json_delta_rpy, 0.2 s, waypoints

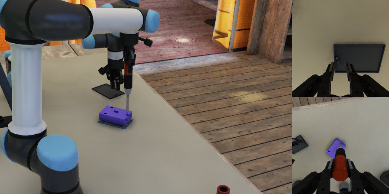R 443 -26 273, 0 0 -100, -14 -99 0, 32. L 489 252 55, 0 -1 -100, -34 94 -1, 30. Camera -117 -1371 876, 39 80 -45, 91 -41 4

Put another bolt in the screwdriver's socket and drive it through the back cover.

{"right": {"position": {"x": -1.0, "y": 0.0, "z": -5.0}, "grip": 0.27}, "left": {"position": {"x": 0.0, "y": 0.0, "z": 0.1}}}
